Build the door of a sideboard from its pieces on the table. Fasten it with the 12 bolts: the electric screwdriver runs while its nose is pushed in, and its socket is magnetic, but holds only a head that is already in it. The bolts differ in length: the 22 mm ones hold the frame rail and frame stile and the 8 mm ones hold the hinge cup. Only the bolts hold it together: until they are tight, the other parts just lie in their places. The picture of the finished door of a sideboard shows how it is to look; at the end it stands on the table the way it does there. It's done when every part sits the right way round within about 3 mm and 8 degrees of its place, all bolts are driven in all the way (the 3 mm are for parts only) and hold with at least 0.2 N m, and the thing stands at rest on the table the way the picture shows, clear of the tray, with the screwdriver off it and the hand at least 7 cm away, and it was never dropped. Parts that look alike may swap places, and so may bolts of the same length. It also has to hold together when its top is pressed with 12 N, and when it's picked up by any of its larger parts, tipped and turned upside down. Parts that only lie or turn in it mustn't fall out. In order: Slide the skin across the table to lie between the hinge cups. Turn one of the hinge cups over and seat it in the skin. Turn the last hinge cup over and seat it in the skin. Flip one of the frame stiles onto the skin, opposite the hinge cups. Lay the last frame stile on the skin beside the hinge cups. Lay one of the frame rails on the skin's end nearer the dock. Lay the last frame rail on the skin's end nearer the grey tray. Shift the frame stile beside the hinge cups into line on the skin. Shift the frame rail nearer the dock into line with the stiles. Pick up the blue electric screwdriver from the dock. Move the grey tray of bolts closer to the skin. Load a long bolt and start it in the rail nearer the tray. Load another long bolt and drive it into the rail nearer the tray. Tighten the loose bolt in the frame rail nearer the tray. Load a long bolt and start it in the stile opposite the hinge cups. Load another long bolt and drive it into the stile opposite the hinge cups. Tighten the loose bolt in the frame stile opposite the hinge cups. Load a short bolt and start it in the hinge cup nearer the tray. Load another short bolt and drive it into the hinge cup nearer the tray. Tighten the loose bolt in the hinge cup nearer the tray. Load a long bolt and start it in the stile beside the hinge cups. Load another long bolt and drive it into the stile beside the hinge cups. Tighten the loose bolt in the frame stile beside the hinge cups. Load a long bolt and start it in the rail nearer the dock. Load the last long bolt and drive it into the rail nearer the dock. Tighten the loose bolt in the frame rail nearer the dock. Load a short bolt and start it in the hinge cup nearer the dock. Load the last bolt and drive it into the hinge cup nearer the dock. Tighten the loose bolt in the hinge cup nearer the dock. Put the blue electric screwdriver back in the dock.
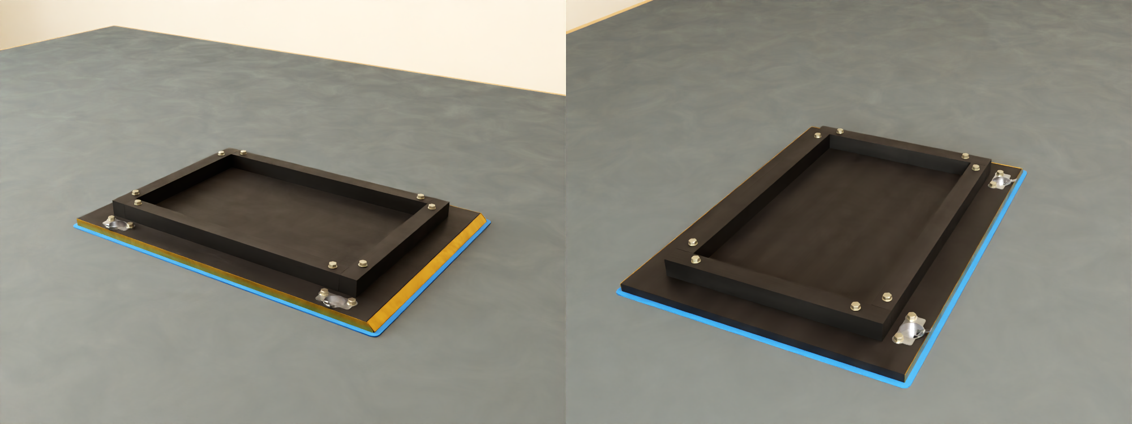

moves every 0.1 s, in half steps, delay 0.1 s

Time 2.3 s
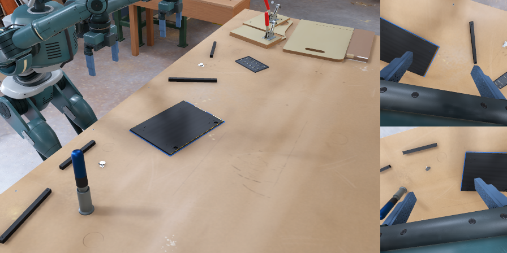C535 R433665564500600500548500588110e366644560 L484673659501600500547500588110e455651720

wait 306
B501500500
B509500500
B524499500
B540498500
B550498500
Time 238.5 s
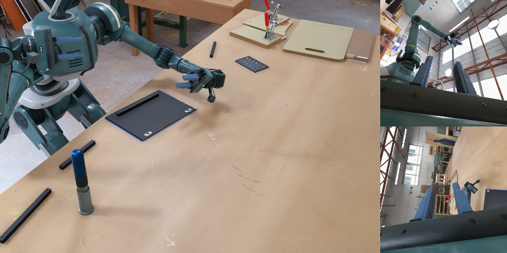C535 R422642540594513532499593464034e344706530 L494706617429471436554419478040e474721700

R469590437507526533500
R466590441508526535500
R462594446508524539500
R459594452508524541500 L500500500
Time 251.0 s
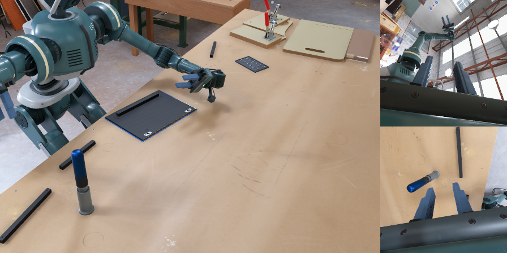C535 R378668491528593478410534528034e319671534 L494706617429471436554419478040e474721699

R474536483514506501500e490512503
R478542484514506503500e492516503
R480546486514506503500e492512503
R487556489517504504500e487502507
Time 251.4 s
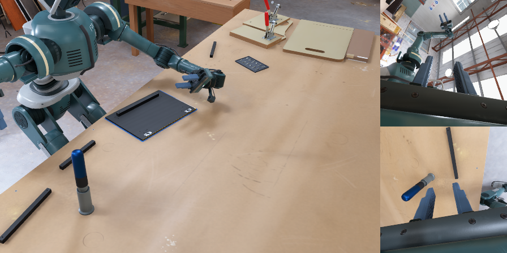C535 R372676487527595486411530535034e317674535 L494706617429471436554419478040e475722700

R489562489517502506500e483492510 Le500494498
R495570488517500506500
R505584489519498508500
R513598491521498512500
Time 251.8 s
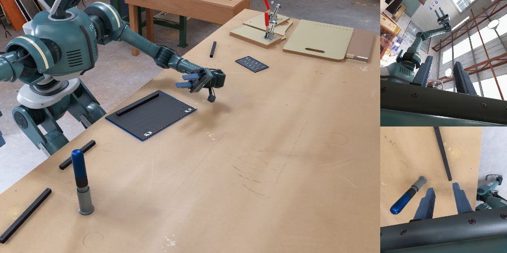C535 R371690485523597498411522539034e315673536 L494706617429471436554419478040e474722700

R523600492519496512500
R527600489513494511500
R529598485507494511500
R526596479503494512500
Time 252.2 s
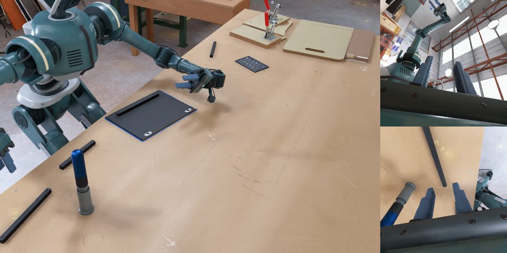C535 R375712483515598511408509538034e323682531 L494706617429471436554419478040e474722700

R523592468497496512500
R514586458489498513500
R503578453485498512500
R495570452485498510500
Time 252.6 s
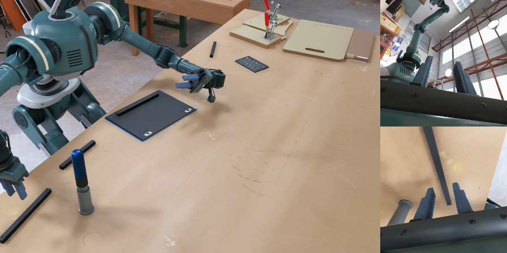C535 R380731475505600508407502535034e332691529 L494706617429471436554419478040e474722700

R492562459487500507500
R493552473490500505500
R495540486494500503500
R498528496
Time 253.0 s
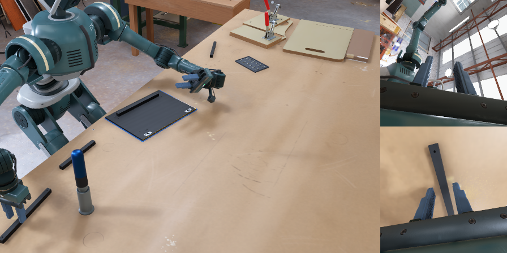C535 R378744468500600501406500535034e334695529 L494706617429471436554419478040e474722700

R500518498
R500508498
R500502500
hold
